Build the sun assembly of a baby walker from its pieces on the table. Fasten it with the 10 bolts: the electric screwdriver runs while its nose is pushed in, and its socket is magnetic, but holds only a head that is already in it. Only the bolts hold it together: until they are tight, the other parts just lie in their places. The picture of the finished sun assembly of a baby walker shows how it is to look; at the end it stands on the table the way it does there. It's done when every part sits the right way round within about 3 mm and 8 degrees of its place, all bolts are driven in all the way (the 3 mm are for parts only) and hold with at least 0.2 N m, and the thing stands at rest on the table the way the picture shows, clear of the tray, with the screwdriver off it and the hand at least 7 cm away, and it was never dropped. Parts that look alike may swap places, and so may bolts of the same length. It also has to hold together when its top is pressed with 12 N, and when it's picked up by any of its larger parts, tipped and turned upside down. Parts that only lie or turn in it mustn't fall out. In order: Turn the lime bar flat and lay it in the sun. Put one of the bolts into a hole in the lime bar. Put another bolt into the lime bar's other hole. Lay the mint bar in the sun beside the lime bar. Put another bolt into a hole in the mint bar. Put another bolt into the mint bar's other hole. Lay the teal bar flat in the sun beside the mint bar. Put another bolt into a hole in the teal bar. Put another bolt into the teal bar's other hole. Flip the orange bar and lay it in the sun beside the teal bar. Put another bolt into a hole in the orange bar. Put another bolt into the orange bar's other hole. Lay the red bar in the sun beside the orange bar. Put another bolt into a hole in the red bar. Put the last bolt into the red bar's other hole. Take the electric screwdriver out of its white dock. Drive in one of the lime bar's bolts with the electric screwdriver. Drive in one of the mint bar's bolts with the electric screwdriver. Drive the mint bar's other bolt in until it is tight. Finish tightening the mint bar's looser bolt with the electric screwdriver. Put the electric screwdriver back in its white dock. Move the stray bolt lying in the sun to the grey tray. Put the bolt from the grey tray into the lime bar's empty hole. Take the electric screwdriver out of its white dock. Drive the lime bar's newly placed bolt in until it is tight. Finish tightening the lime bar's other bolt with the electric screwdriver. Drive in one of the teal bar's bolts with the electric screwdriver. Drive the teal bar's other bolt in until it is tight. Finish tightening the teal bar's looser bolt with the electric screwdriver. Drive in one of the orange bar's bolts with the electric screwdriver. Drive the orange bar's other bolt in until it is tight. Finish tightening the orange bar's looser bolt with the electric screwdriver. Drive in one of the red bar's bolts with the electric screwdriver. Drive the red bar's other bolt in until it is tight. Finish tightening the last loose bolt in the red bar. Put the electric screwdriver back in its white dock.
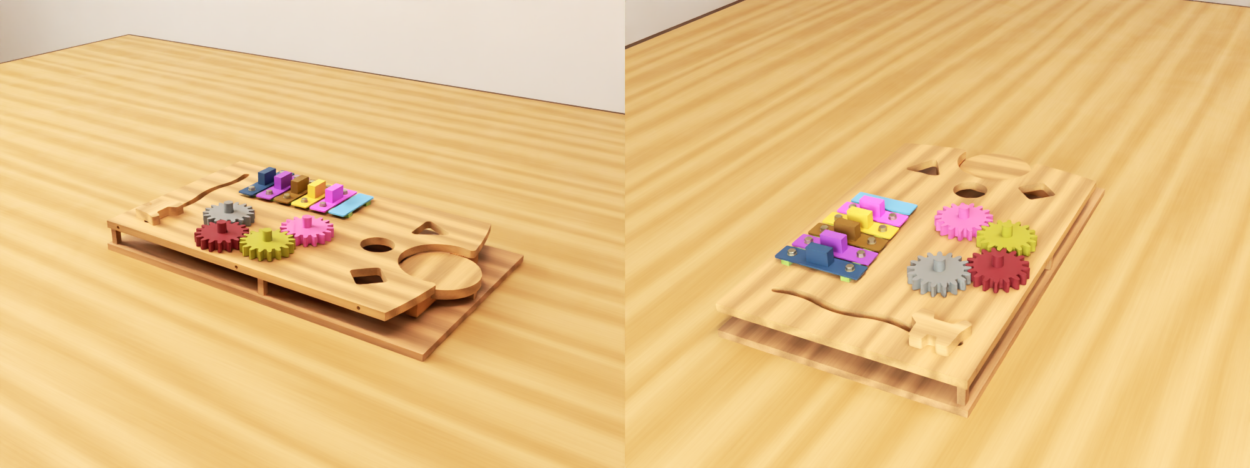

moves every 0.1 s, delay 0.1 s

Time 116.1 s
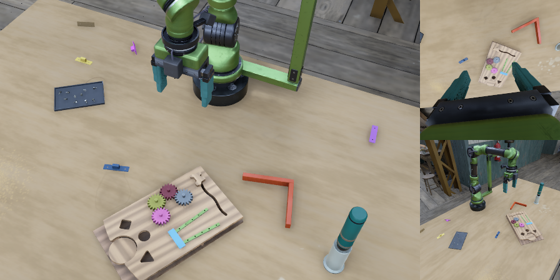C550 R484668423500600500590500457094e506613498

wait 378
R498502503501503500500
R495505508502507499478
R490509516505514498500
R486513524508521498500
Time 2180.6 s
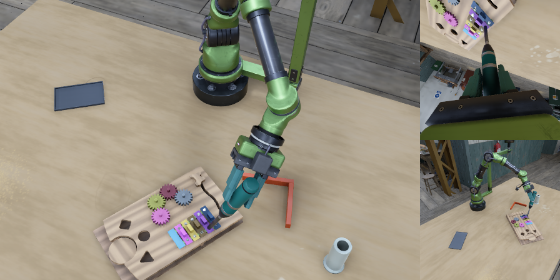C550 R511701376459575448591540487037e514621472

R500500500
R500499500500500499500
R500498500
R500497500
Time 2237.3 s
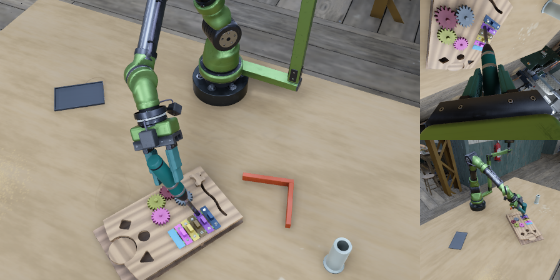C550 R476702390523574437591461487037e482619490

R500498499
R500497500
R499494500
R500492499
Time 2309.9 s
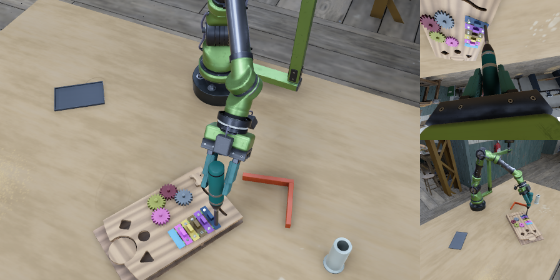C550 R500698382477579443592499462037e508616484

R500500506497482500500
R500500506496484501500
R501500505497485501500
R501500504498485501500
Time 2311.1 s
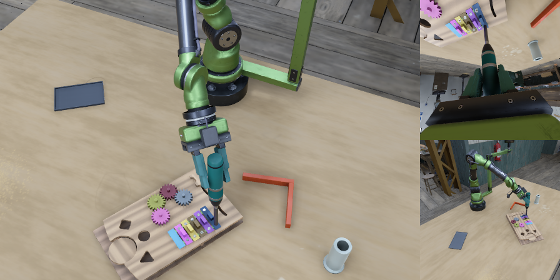C550 R501698386523573436592505538037e484618491

R499500501500491502500
R500500500
R500500497503500501500
R500500494505501501500
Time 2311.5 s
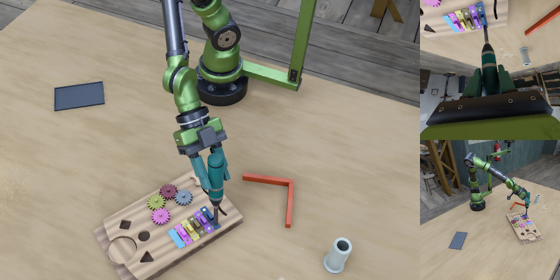C550 R501698386531573439585507552037e478620490

R501500493505505501500
R501499493505509501500
R500499493505511501500
R500499493504512501500
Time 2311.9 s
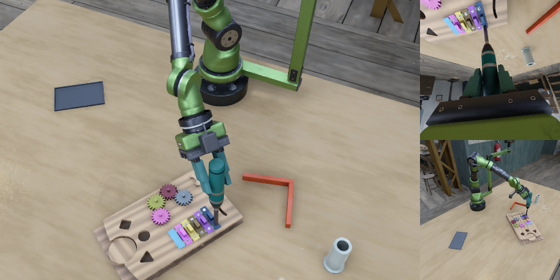C550 R501698383528577443588504548037e483619486

R499499495503514501500
R499499497502516501500
R498499498501517501500
R498499500500517501500
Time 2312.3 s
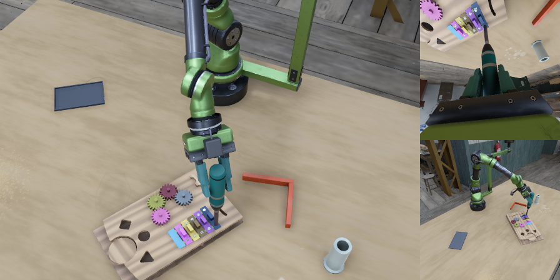C550 R501698380514581444596501527037e492617483

R498499501499517500500
R499499500499517500500
R499499500500517501500
R499499500500516501500
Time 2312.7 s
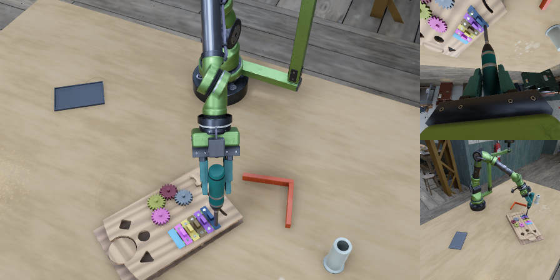C550 R501698380501581441600501504037e500616484

R499500500500510500500
hold
hold
R500501500
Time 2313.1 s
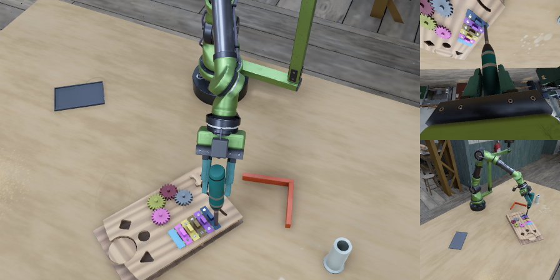C550 R500698380491581443599501485037e503616483

hold
hold
hold
hold
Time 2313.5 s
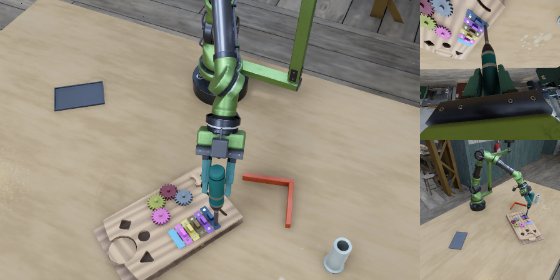C550 R501698380491581443599501486037e503616483

hold
hold
hold
hold
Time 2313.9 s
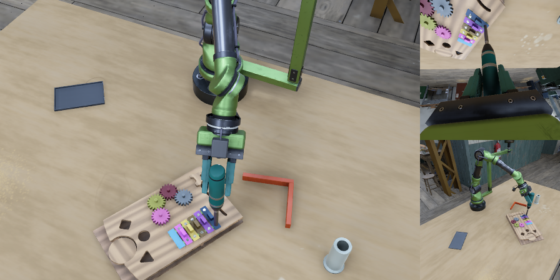C550 R501698380490581443599501486037e503616483

hold
hold
hold
hold
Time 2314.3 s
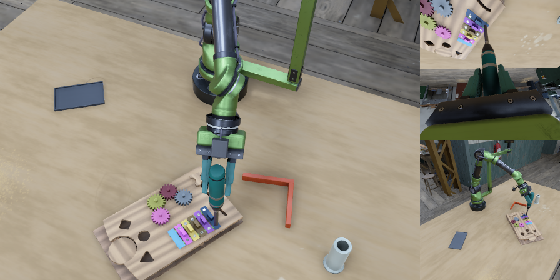C550 R501698380490581443599501486037e503616483

hold
hold
hold
hold
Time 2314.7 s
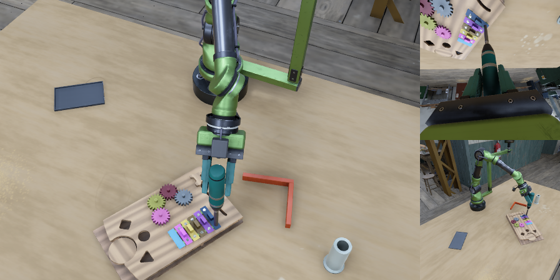C550 R501698380490581443599501486037e503616483

hold
hold
hold
hold
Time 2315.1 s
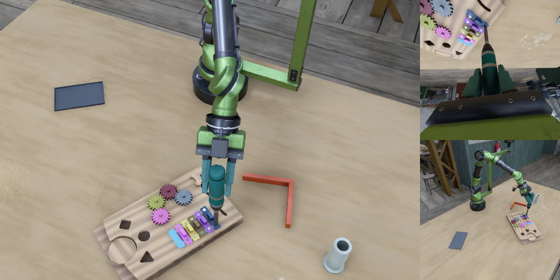C550 R501698380490581443599501486037e503616483

hold
hold
hold
hold
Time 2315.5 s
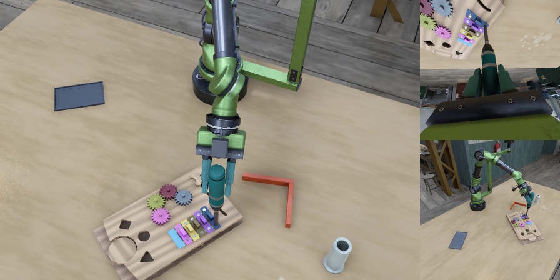C550 R501698380490581443599501486037e503616483

hold
hold
hold
hold
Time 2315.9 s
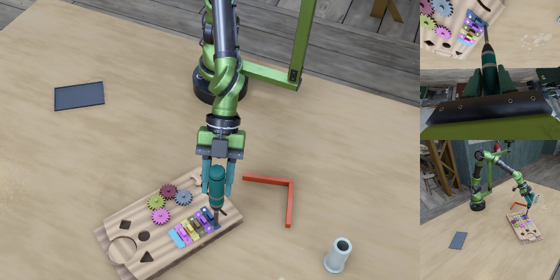C550 R501698380490581443599501486037e503616483

hold
hold
hold
hold
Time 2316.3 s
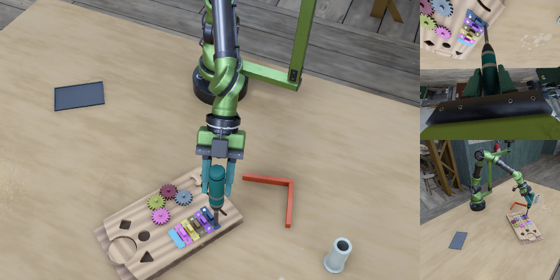C550 R501698380490581443599501486037e503616483

hold
hold
hold
hold
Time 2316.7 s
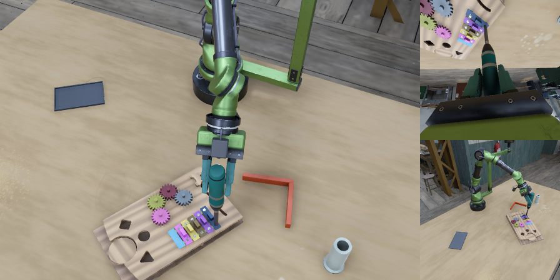C550 R501698380490581443599501486037e503616483

hold
hold
hold
hold
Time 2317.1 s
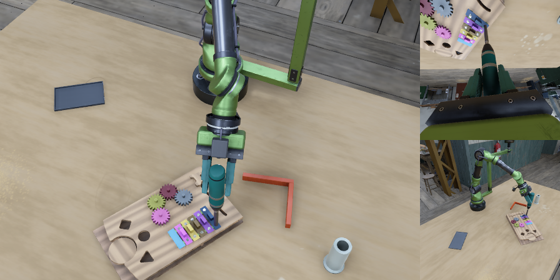C550 R501698380490581443599501486037e503616483

hold
hold
R500502500
R501503501
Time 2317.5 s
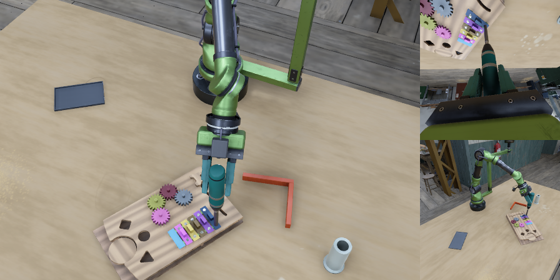C550 R501698380490581443599501486037e503616483

R501504502
R501505502
R501506501500500500500
R500506501
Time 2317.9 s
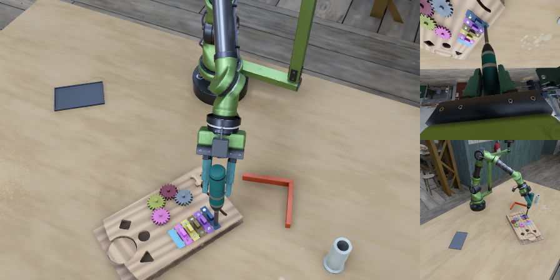C550 R501698381490581442599502486037e504616483

hold
R499506501
hold
R500507501
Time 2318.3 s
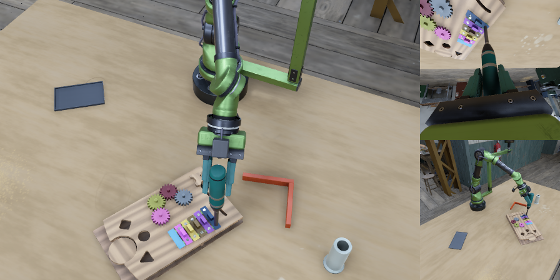C550 R501699381490580441599502486037e504616483

hold
hold
hold
hold
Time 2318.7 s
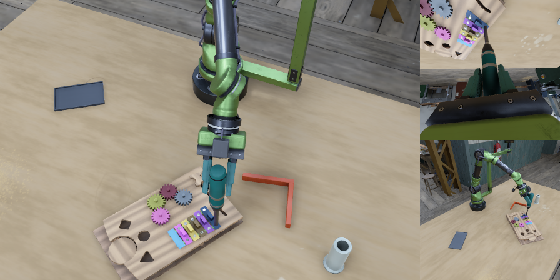C550 R501699381490580441599502486037e504616483

R499505501
R499503500
R499501500
R500500500
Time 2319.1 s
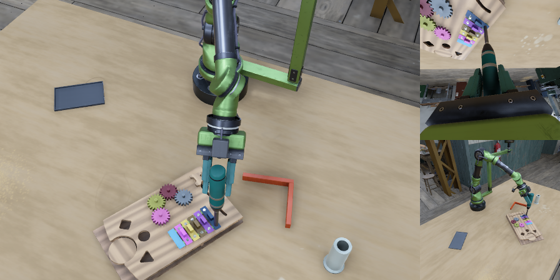C550 R501699381490580441599502486037e504616483

R500500500
hold
hold
hold
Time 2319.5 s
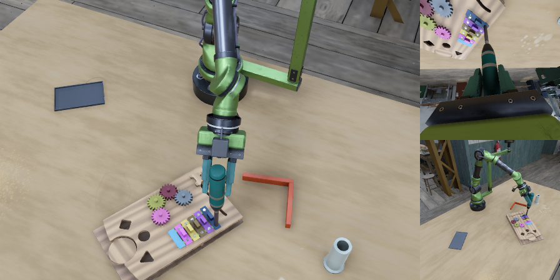C550 R501698381490581442599502486037e504616483

hold
hold
hold
hold
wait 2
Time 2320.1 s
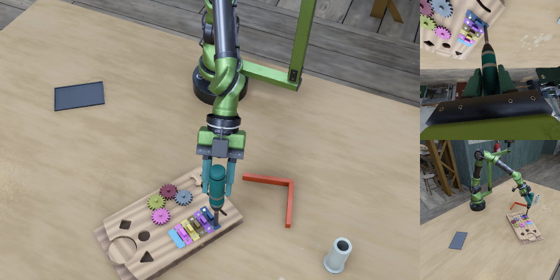C550 R501698381490581442599502486037e504616483

hold
hold
hold
hold
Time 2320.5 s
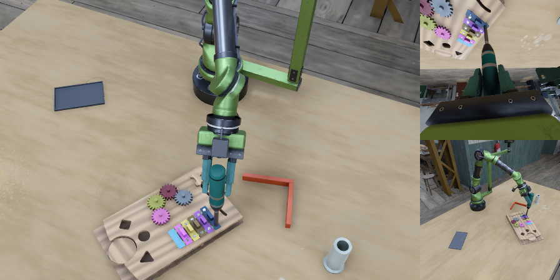C550 R501698381490581442599502486037e504616483

hold
hold
hold
hold
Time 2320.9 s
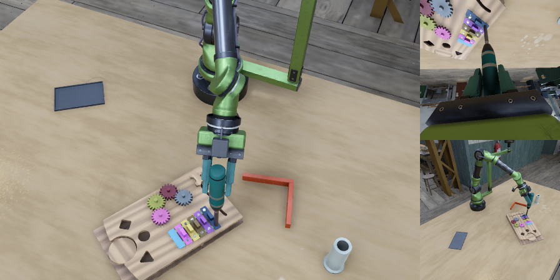C550 R501698381490581442599502486037e504616483

hold
hold
hold
hold
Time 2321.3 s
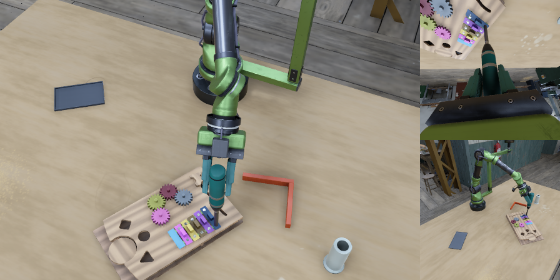C550 R501698381490581442599502486037e504616483

hold
hold
hold
hold
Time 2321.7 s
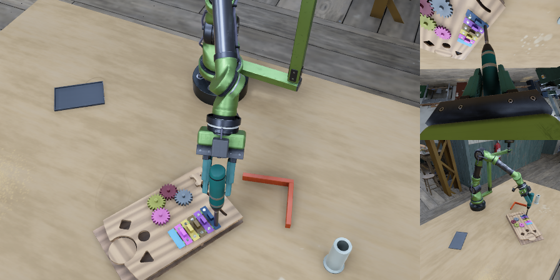C550 R501698381490581442599502486037e504616483

hold
hold
hold
hold
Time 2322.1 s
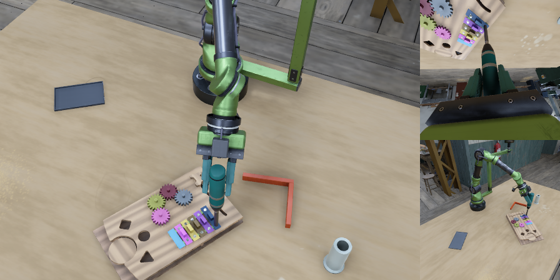C550 R501698381490581442599502486037e504616483

hold
hold
hold
hold
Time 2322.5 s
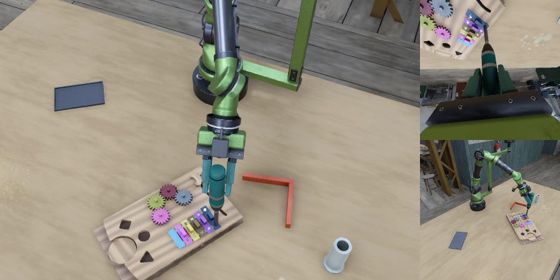C550 R501698381490581442599502486037e504616483

R501502500501500501500
R503501500501500502500
R506502499501500505500
R510502499502500508500
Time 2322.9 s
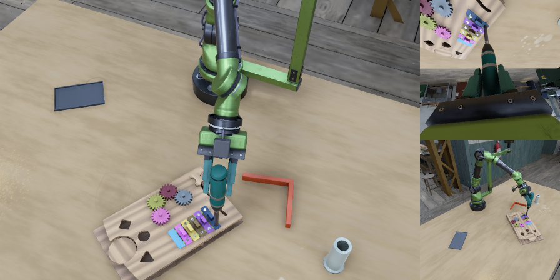C550 R501698381489581442599503486037e504616483

R513503498502500511500
R515504498503500512500
R515504497503500512500
R515505498502500511500
